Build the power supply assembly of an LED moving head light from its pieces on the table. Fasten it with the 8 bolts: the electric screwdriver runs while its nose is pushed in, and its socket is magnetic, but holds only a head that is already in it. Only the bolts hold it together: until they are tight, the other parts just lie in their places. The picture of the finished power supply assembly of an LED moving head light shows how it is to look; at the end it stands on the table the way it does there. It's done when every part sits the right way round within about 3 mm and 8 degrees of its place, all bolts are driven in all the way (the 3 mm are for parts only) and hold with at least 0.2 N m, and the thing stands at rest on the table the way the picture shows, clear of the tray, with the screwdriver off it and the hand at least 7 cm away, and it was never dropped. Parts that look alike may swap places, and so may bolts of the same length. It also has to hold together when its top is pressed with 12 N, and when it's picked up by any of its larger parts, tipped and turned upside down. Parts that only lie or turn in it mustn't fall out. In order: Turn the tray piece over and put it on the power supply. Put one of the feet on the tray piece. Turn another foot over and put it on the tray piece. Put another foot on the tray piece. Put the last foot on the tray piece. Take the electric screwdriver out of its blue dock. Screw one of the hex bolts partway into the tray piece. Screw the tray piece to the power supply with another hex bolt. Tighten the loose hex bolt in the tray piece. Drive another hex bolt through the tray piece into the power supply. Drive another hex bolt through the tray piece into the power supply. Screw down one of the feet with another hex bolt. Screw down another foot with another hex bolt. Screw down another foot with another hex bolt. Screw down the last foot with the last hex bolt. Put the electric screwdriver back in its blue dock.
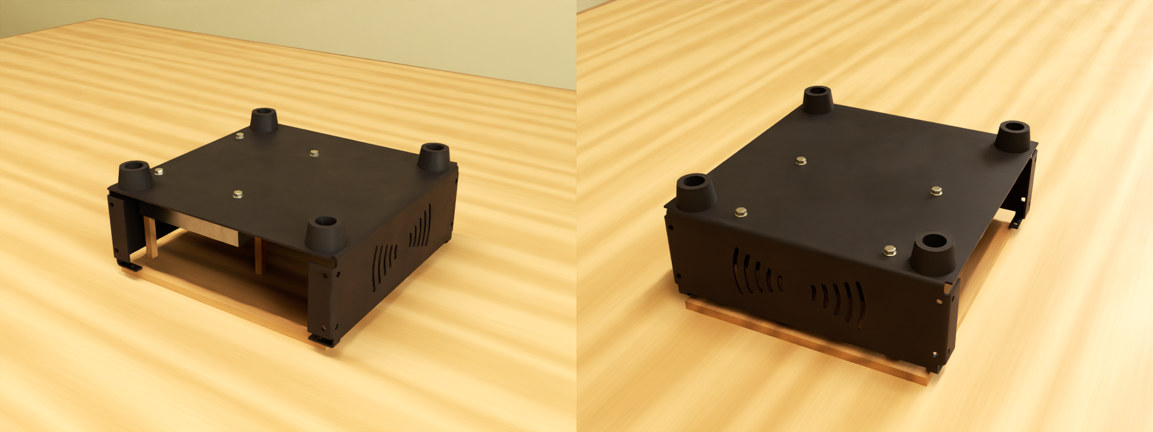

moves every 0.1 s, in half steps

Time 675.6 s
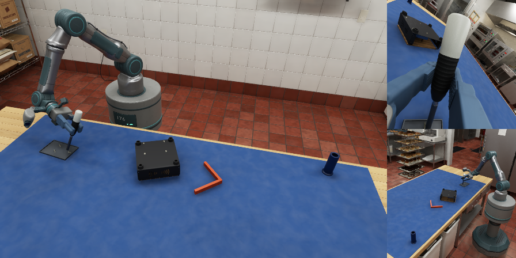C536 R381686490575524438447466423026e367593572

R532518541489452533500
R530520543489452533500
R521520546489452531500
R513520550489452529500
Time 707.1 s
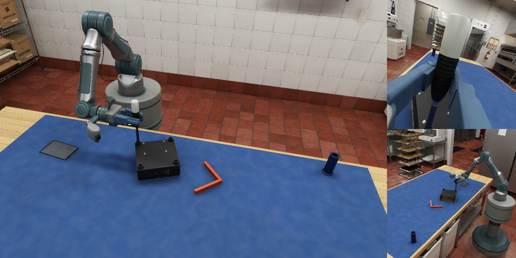C536 R455667487596501472472500404026e402589560

R502496504
hold
R500498504
R500498504
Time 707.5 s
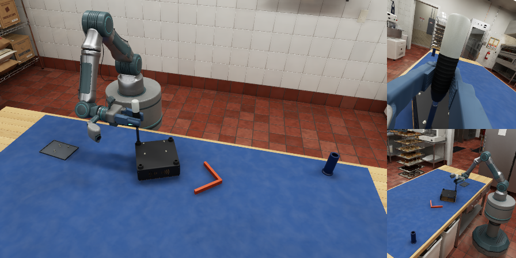C536 R455667488596501472472500404026e402589560

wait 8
R500498502
hold
R502500504
hold
R500498504
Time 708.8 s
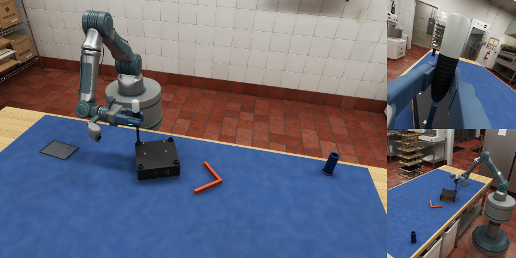C536 R455667488596501472472500404026e402589560

R498498504
hold
R498498502
R498498500
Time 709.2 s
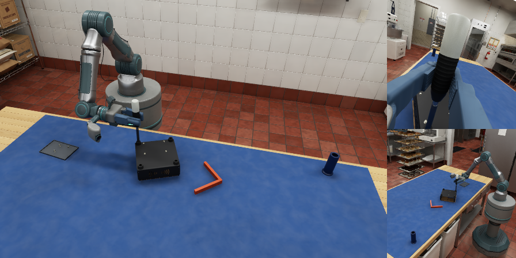C536 R455667488596501472472500404026e402589560

R498498498
R500496498
R502496498
R504498500
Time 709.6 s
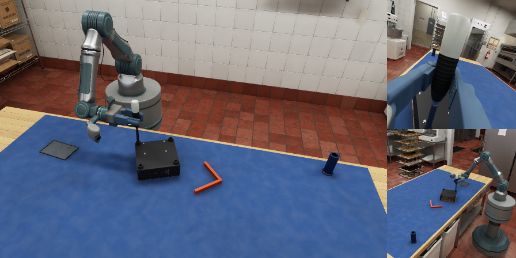C536 R455667487596501472472500404026e402589560

R504496502
R504496504
R501496506
hold
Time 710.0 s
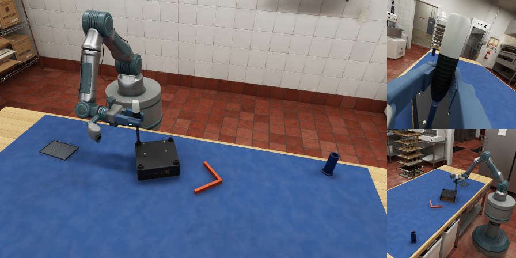C536 R456667488596502472472500404026e402589560

R499498506
R499498506
R497498506
R496498504
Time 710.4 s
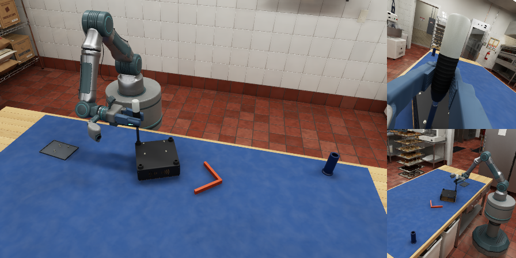C536 R455667488596501472472499404026e402589560

R496498500
hold
R500498500
R500496500
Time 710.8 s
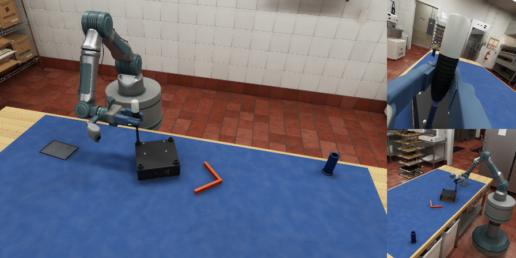C536 R455667488596501472472500404026e402589560

R502498500
R502496500
R504496502
hold
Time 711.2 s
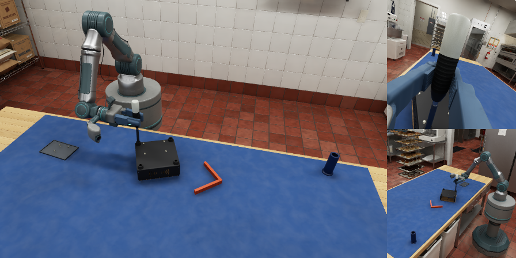C536 R455667487596501472472500404026e402589560

R502498504
R500498504
R498498504
hold
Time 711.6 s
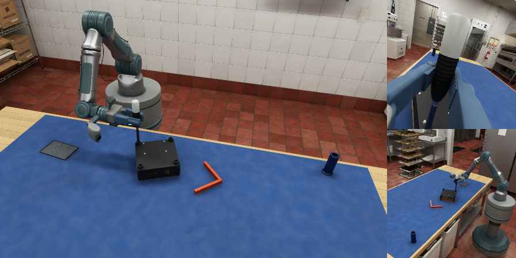C536 R455667488596501472472499404026e402589560

hold
hold
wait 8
R502500504
R502502504
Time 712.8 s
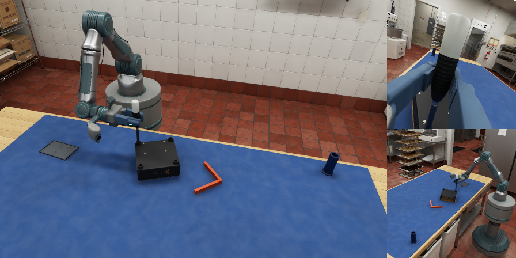C536 R455668488596501472472499404026e402589560

R502504504
R500506504
R500504502
hold
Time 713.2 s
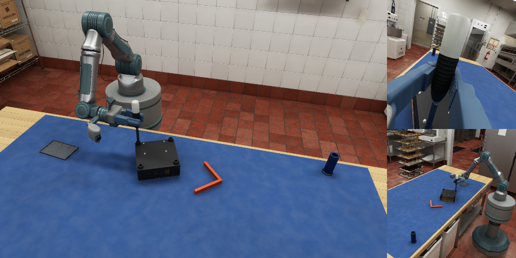C536 R455668488596501472472499404026e402590559

R502502502
hold
hold
R502502504
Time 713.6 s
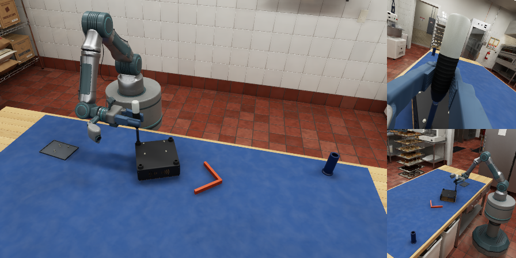C536 R455668488596501472472499404026e402590559

hold
hold
hold
R502504504
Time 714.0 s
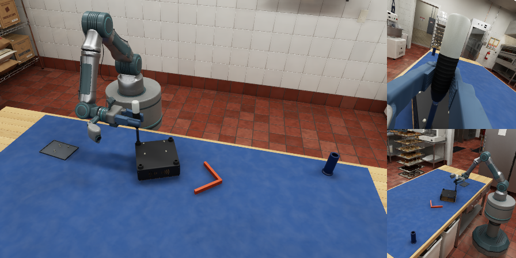C536 R455668488596501472472499404026e402590559

hold
hold
hold
hold
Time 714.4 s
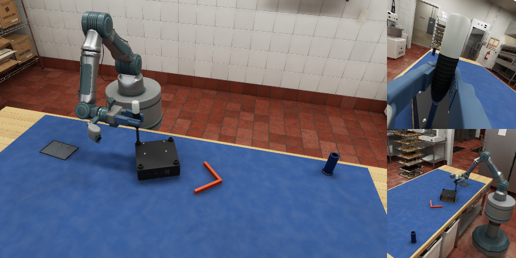C536 R455669488596501472472499404026e402590559

hold
hold
hold
hold
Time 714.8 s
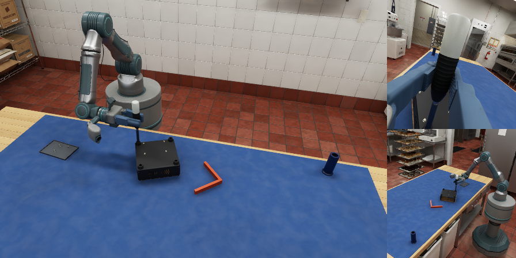C536 R455669488596501472472499404026e402590559

hold
hold
hold
hold
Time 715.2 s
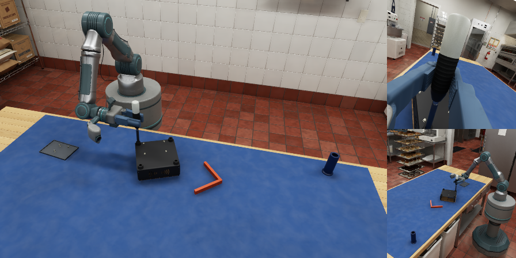C536 R455669488596501472472499404026e402590559

hold
R502504504
hold
hold
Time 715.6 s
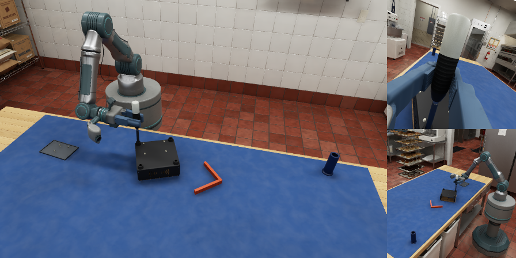C536 R455669488596501472472499404026e402590559

hold
R502502502
hold
R502504502
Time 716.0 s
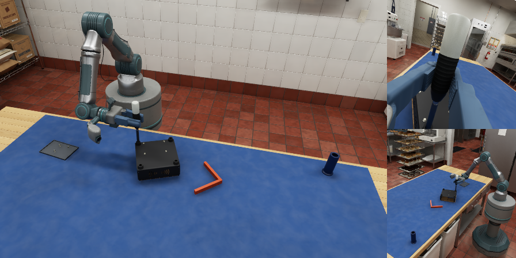C536 R455669488596501472472499404026e402590559

hold
hold
R504502504
hold
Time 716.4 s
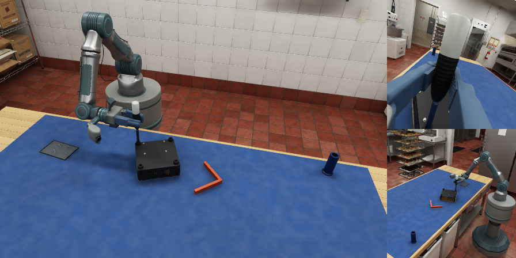C536 R455669488596502472472499404026e402590559

hold
hold
hold
R502504504
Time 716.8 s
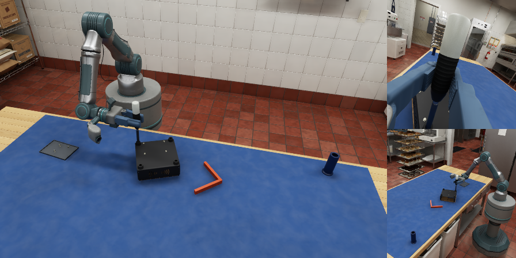C536 R455669488596502472472499404026e402590559

hold
hold
R502502502
hold
